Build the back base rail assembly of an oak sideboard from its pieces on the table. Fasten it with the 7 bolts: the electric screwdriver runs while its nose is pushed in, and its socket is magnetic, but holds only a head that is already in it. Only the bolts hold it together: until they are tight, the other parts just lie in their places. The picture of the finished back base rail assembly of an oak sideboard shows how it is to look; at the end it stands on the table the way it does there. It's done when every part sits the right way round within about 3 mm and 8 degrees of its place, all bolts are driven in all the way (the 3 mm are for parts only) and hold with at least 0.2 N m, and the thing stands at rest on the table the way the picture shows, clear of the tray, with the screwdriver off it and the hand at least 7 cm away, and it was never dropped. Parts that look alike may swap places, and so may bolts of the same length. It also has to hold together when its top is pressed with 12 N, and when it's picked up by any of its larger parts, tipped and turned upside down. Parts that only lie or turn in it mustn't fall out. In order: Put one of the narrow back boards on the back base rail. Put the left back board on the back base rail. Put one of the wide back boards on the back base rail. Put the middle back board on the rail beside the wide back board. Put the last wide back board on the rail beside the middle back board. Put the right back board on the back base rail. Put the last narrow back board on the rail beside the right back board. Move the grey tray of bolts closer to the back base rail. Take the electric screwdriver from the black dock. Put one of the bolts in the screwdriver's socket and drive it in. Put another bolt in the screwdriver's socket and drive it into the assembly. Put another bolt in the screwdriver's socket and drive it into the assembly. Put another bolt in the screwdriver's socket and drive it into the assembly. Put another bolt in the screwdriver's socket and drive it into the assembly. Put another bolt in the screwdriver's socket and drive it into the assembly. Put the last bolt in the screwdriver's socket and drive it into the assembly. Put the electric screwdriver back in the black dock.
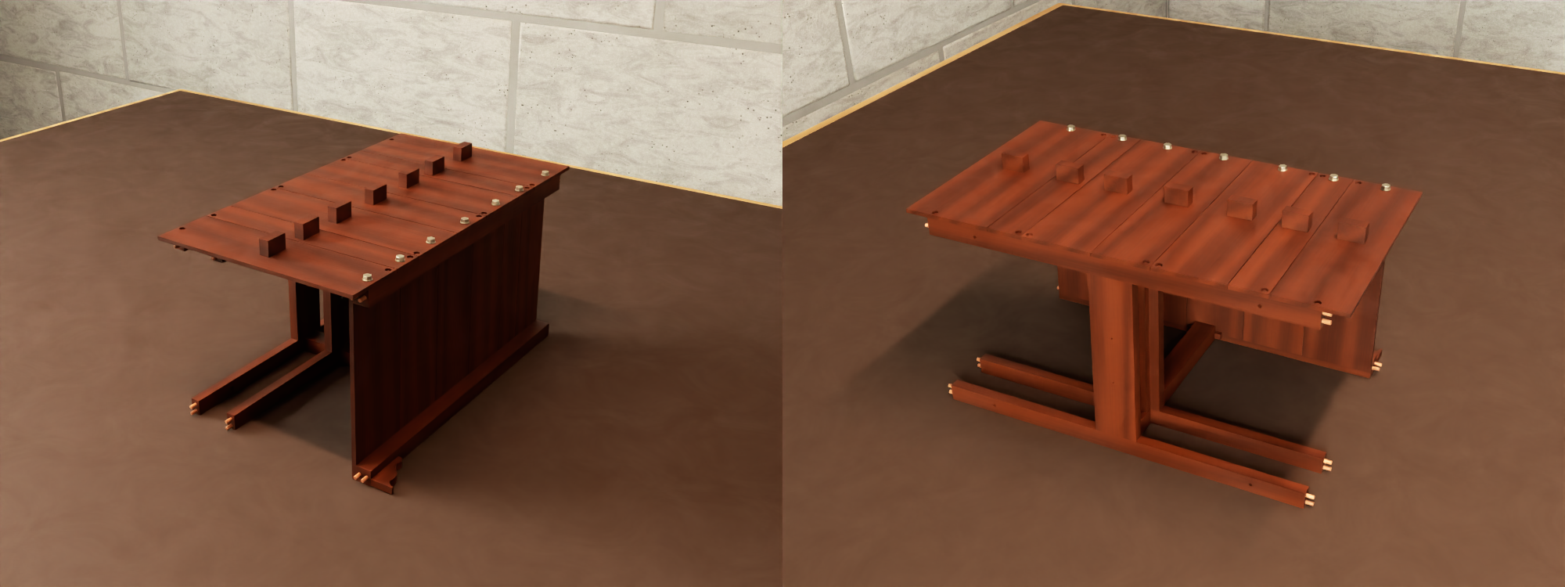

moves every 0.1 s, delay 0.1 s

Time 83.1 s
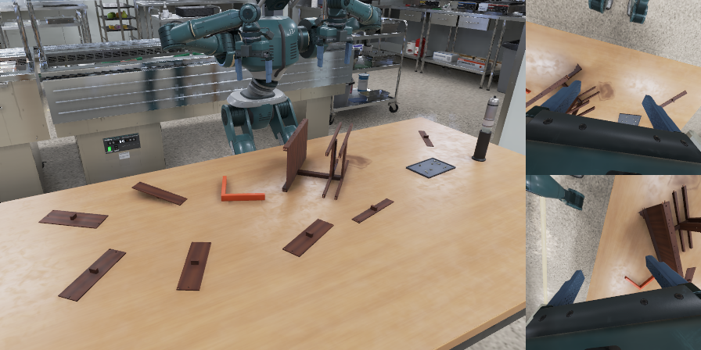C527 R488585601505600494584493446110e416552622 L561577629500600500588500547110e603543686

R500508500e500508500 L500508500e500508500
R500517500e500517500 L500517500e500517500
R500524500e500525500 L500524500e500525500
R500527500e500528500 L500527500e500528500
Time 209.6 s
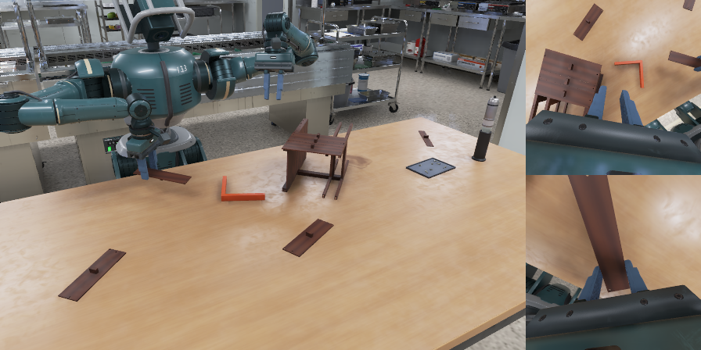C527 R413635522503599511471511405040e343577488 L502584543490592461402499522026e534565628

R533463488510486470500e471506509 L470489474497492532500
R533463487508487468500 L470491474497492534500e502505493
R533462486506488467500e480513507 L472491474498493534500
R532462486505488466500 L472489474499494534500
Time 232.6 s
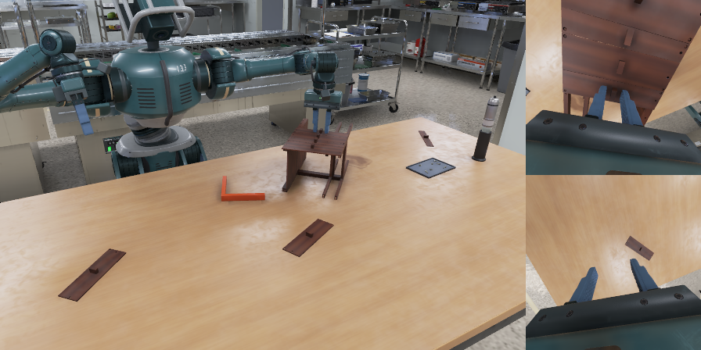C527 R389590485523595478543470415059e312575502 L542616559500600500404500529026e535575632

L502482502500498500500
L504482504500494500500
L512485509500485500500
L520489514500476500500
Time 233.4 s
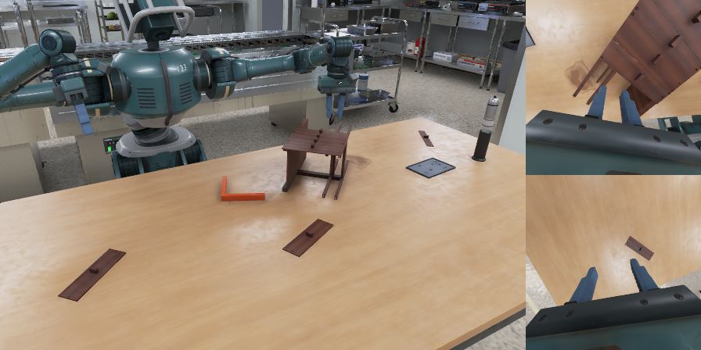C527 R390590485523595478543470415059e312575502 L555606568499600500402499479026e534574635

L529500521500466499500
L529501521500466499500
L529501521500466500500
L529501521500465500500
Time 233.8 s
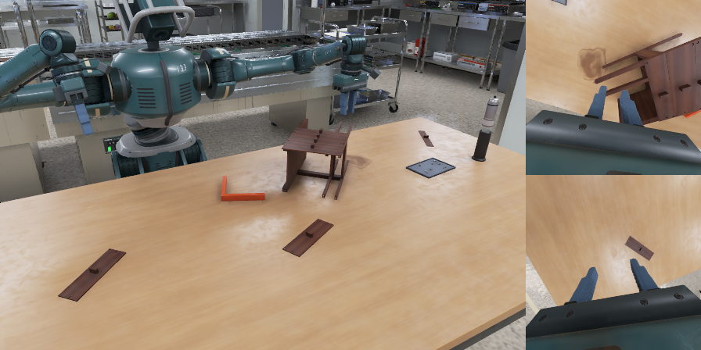C527 R389590485523595478543470415059e312575502 L567606576499600500424499435026e533575639

L529501521501466499500e499497502
L528500522501466499500
L529500521500466500500
L529501521500466500500
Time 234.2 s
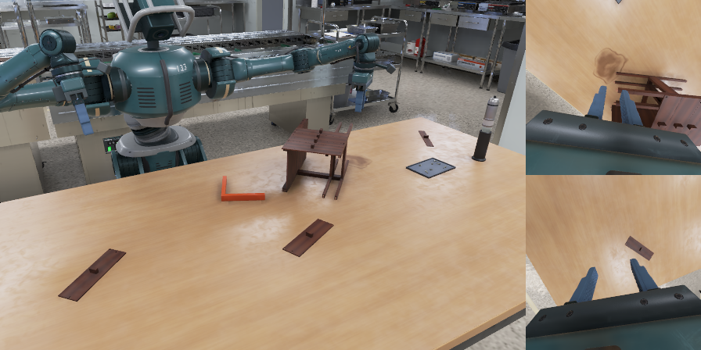C527 R389590485523595478543470415059e312575502 L580606586499600500466500406026e533575640

L529501520501466499500
L528500521501466499500
L528500520500467499500
L527501519500469500500
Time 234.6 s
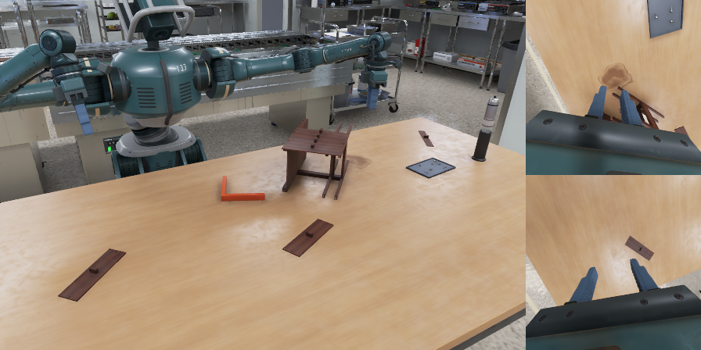C527 R389590485523595478543470415059e312575502 L592606595499600500515500401026e534574637

L521501515500475500500
L514501511501483499500
L508500506501490499500
hold
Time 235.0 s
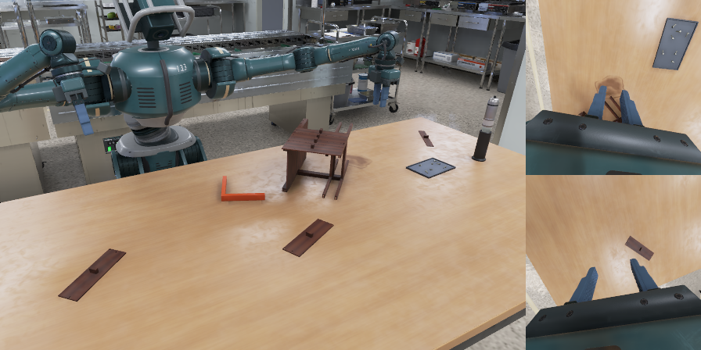C527 R389590485523595478543470415059e312575502 L600606601499600500546500411026e535572632

L501500500
hold
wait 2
B499501497
B497502491
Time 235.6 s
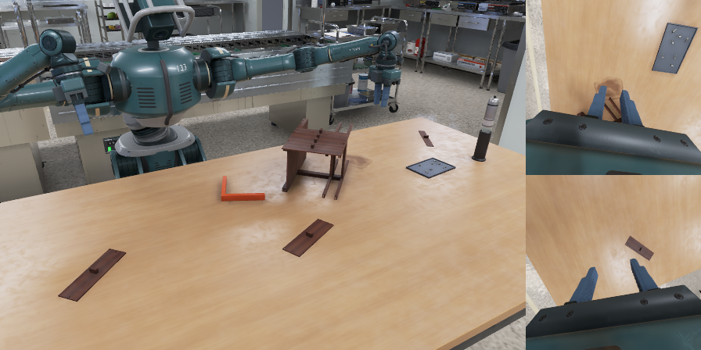C527 R389590485523595478543470415059e312575502 L601606601500600500548501412026e535572631

B494505481
B491507472
B489510464
B486512456
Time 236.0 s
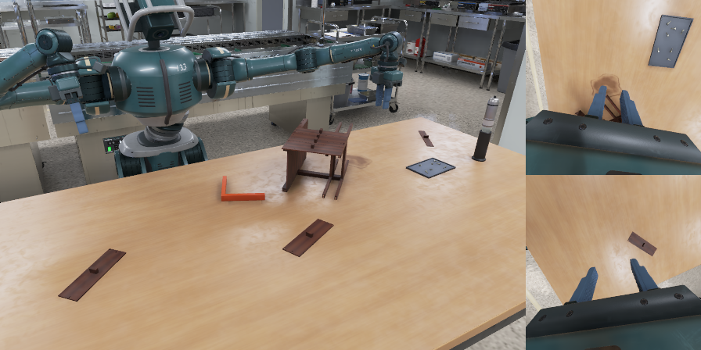C527 R384590488522595477539470413059e308575509 L601606594500600500543501410026e536572627

B484514448
B482515441
B480517434
B478519430
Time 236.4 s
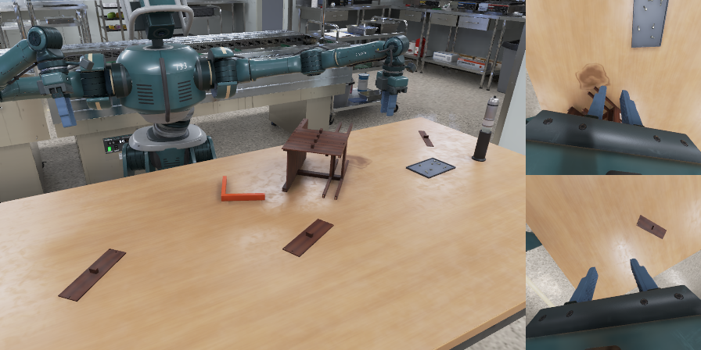C527 R370590501518595474525470408059e297575532 L600606573500600501529501404026e541572615

B477521424
B476521422
B475522418
B475523417
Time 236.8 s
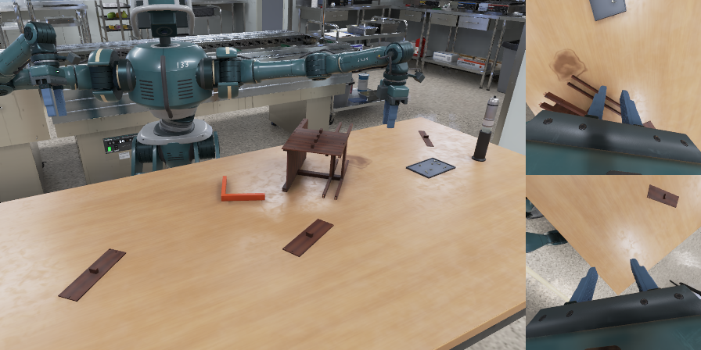C527 R352590522512595471505470405059e288575569 L592607543500600501508501400026e544572597

B475523415
B475523415
B475522418
B475522418
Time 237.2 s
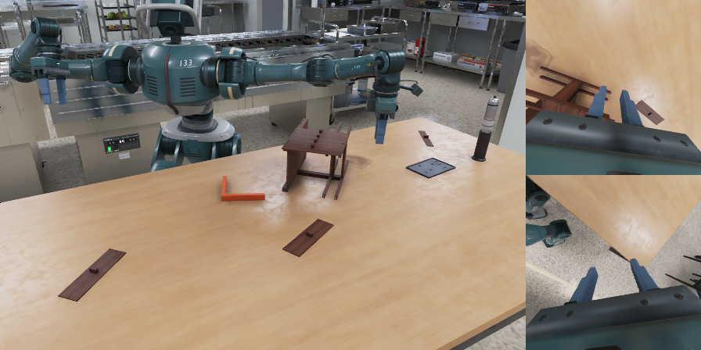C527 R338590551505595469481470406059e287575612 L576607513500600501483501401026e542572577

B476521422
B477521425
B479519432
B481517437
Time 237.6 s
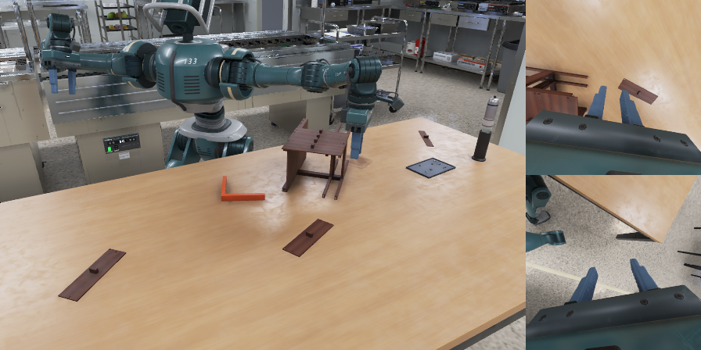C527 R332590580497595469460470413059e297575651 L554606488500600501461501408026e537572558

B483515443
B485513449
B487510459
B489508466
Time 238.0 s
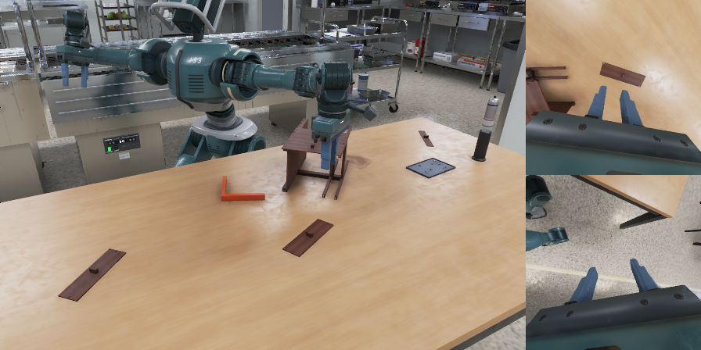C527 R332590602492595469446470421059e309575678 L535606473500600501446501416026e530572545

B492506475
B495504485
B498502494
hold
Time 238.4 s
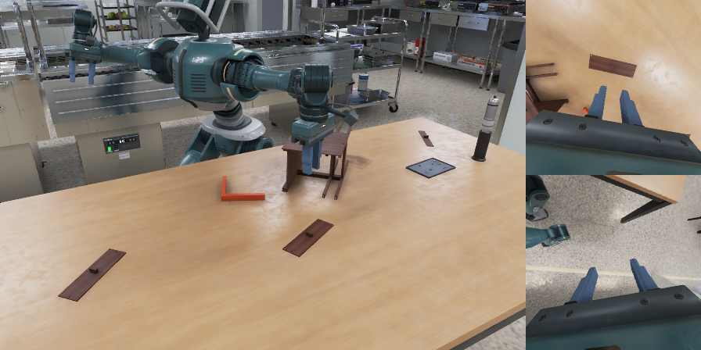C527 R333590612490595470440470426059e316575690 L526606468500600501439501421026e526572540

hold
hold
hold
hold
hold
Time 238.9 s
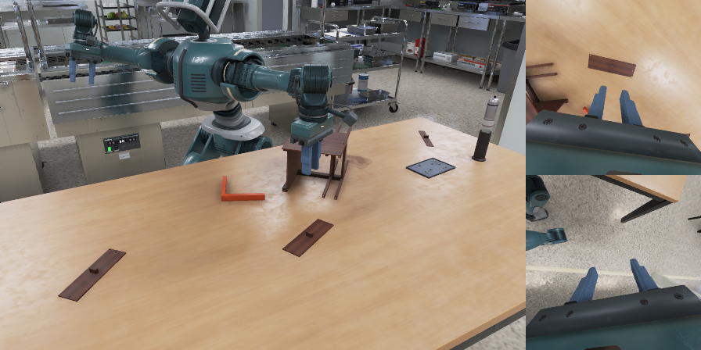C527 R333590612490595470440470426059e316575690 L525606468500600500439501421026e526572540

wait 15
L500497500
L500496500
L501506501
L502521501
L503538501
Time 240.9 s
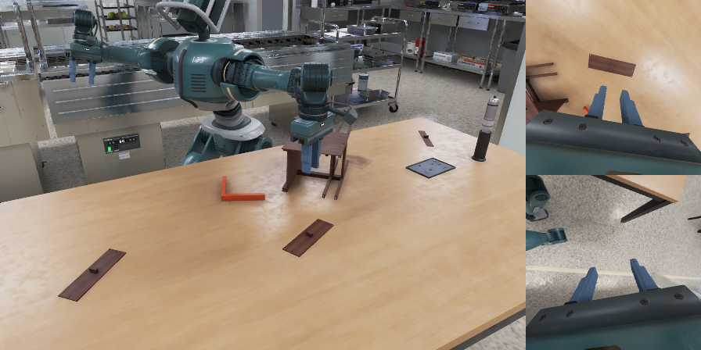C527 R333590612490595470440470426059e316575690 L525606468500600500439500421026e526572540

L502548501
L502555502
L502555502500499501500
L503554502
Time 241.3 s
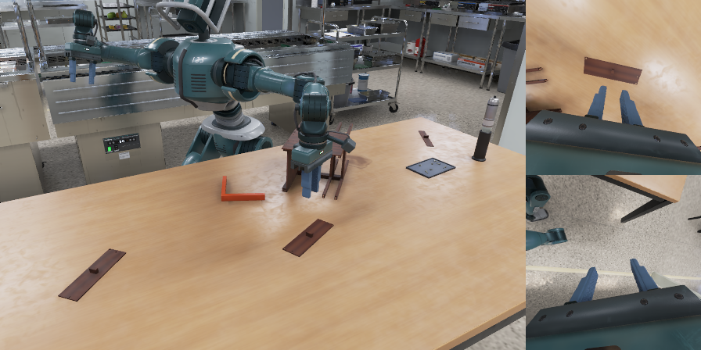C527 R333590612490595470440470426059e316575690 L526625468501600501439501421026e530578543

L502548501
L502537500
L501526500
L500512500
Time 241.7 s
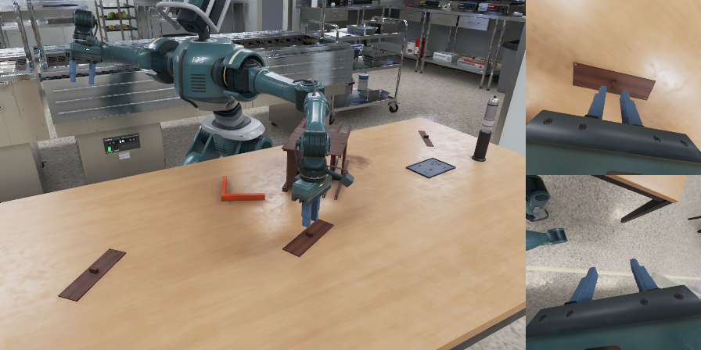C527 R333590612490595470440470426059e316575690 L527646469500600501440501420026e531583543

hold
hold
hold
L500500500
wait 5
L500502500
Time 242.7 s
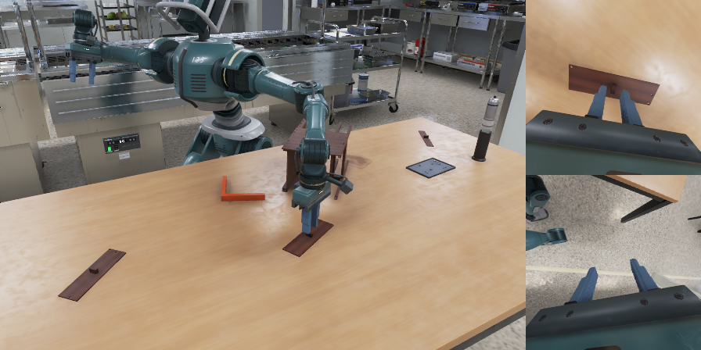C527 R333590612490595470440470426059e316575690 L527649469500600500440500420026e531583543

L500507500
L500511499
L500512500
L500510500
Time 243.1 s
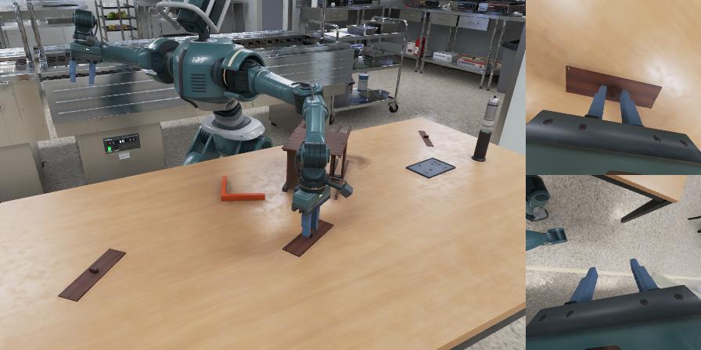C527 R333590612490595470440470426059e316575690 L527652469500600501440500420026e530584543

hold
hold
L500500500500500500474
hold
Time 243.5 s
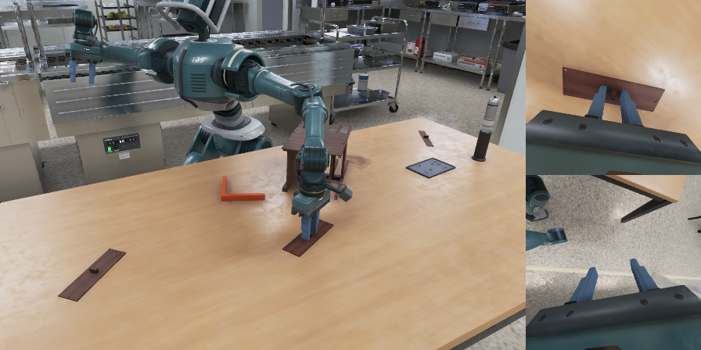C527 R333590612490595470440470426059e316575690 L527654469500600500440500420026e530585543

hold
hold
hold
hold
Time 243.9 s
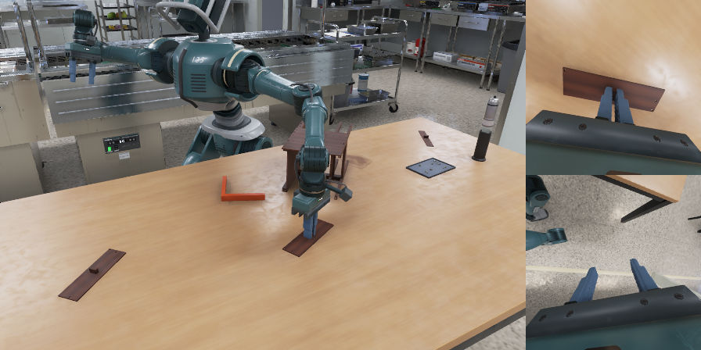C527 R333590612490595470440470426059e316575690 L527654469500600501440500420007e530585543

hold
L500494500
L500487501
L500483501
L500484500
L500490499
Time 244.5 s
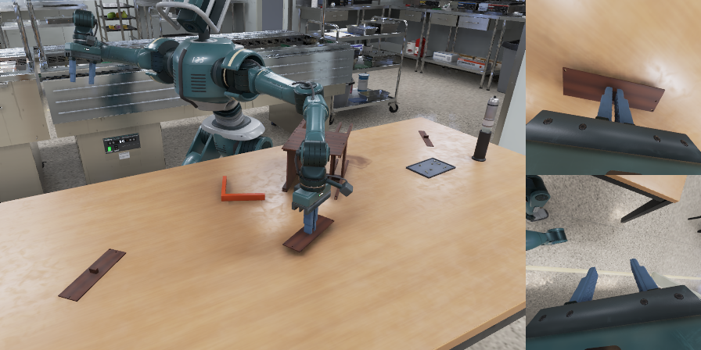C527 R333590612490595470440470426059e316575690 L527650469500600500440500420007e531584543

L500496500
hold
hold
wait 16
L500498500500501500500
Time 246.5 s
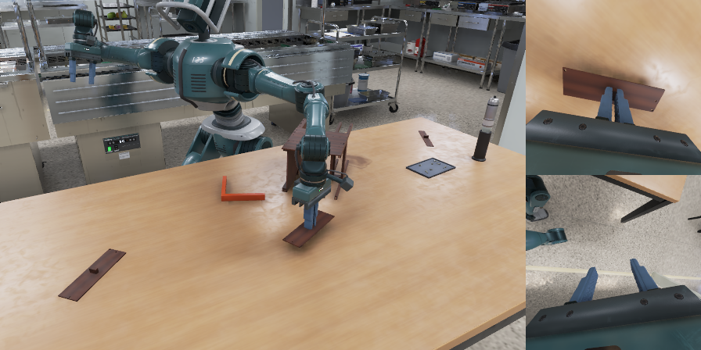C527 R333590612490595470440470426059e316575690 L527647469500600501440500420007e531583543

L500490500500506500500
L499480501500512500500
L496469503500520500500
L492462506500527500500
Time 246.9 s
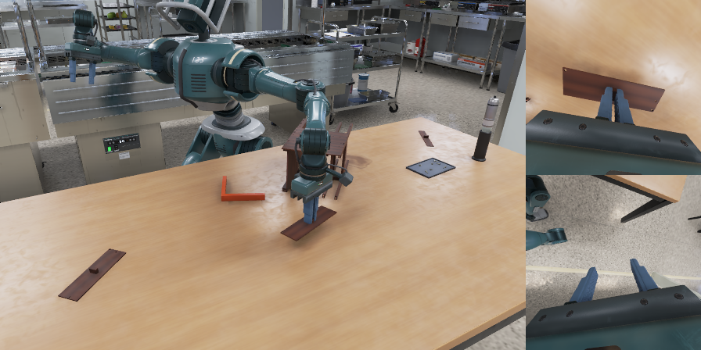C527 R333590612490595470440470426059e316575690 L527641469500600500431500428007e532582544

L487461509500532500500
L483466511500533500500
L479470514500534500500
L476474516500534500500
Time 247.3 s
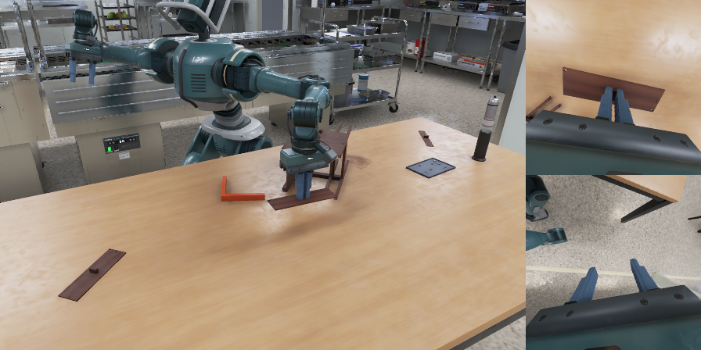C527 R333590612490595470440470426059e316575690 L521626473500600500406500467007e535580546

L474477518501534500500
L472479519501533500500
L470480520500533500500
L468481521500534501500
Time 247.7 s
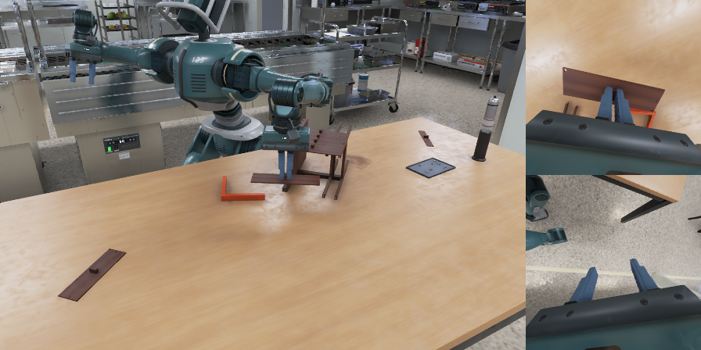C527 R333590612490595470440470426059e316575690 L509616481501600500401501516007e537579548

L469482521501533501500
L469483521501534500500
L469483521500534500500
L469483521500533500500e495493496
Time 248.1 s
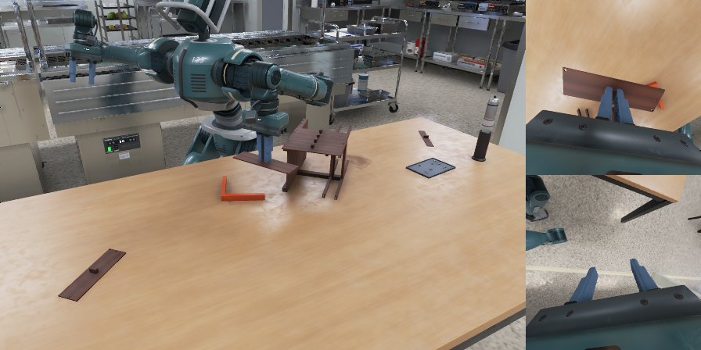C527 R333590612490595470440470426059e316575690 L496609490501600500421501561007e537579549

L469483520501533500500
L469484521501534500500
L470486520501532500500
L472486518500528500500
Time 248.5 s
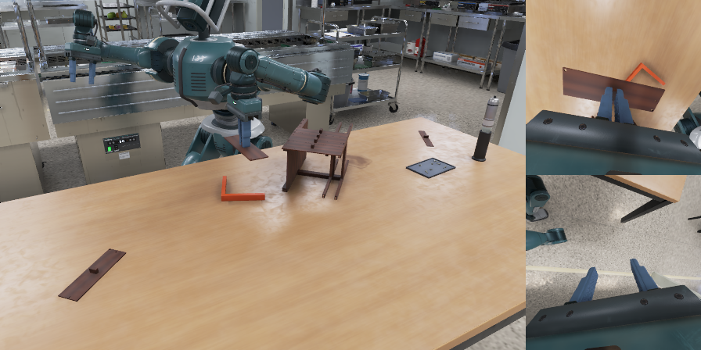C527 R333590612490595470440470426059e316574690 L483602499501600499459501591007e534576546

L478488515500522500500e492493495
L486492510500515500500
L493496505501508500500
L498499501
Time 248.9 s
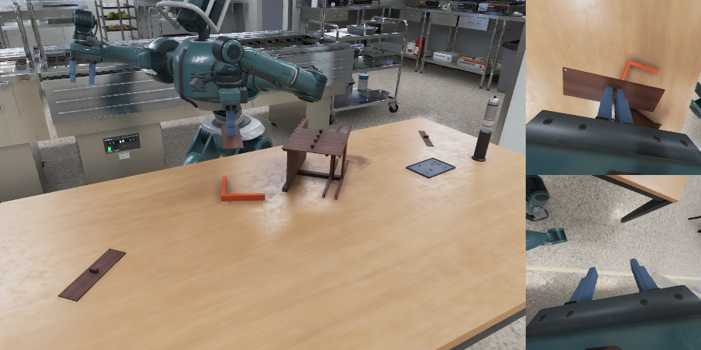C527 R333590612490595470440470426059e316575690 L475597505501600499487501599007e531574544

hold
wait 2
R500501500 L500501500
R500505500e500506499 L500505500
R500512500e500513499 L500512500
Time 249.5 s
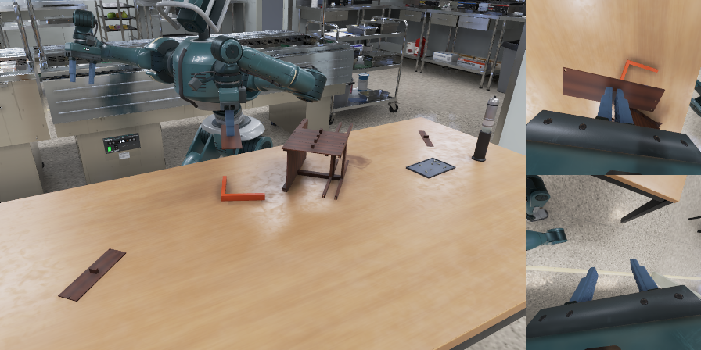C527 R333590612490595470440470426059e316575690 L475597505501600500488500599007e530574543

R500516500e500517499 L500516500
R500514500 L500514500
R500508500e500508500 L500507500
R500502500
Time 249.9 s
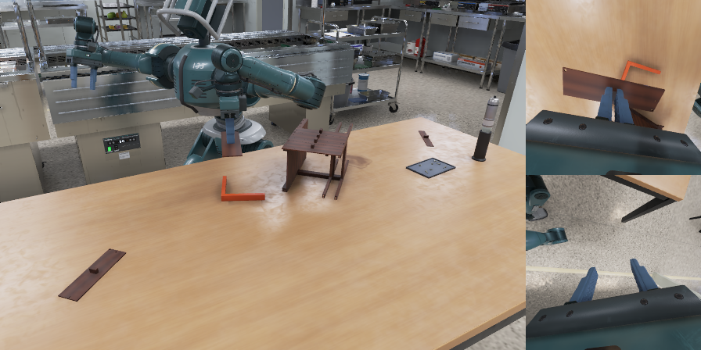C527 R333595612490595470440470426059e316581690 L475603505501600500488500599007e530580543

hold
hold
hold
hold
hold
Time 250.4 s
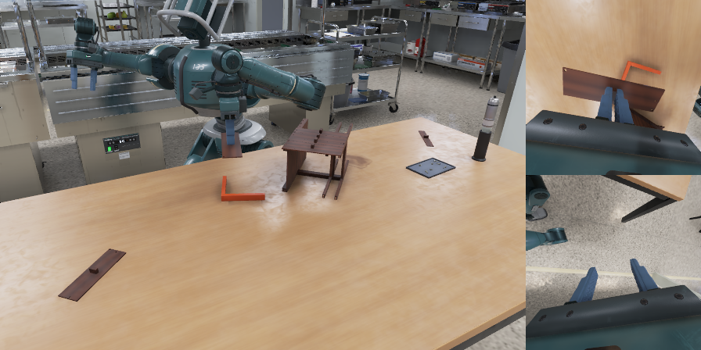C527 R333596612490595470440470426059e316581690 L475603505501600500488500599007e530580543

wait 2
B500500501
B502499506
B505497514
B508494523
B510492532
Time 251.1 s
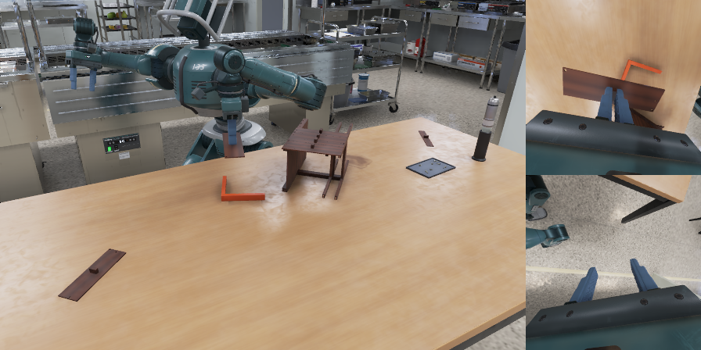C527 R333596610490595470441470425059e315581687 L477603505501600500486500599007e531580544

B513490540
B515489548
B518487556
B520486562
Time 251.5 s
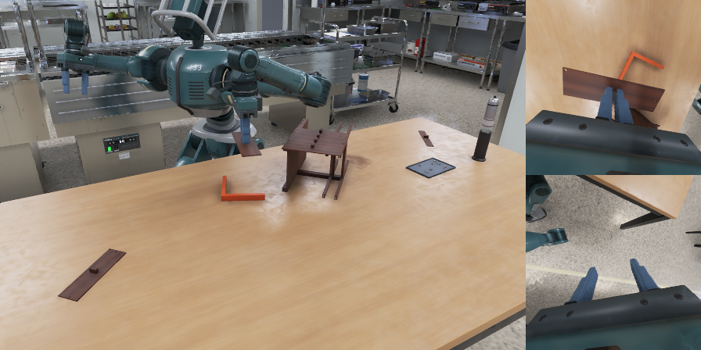C527 R331596596493595469450470419059e305581670 L486603508501600500475500597007e536580553

B523484567
B525483573
B525483577
B526483580
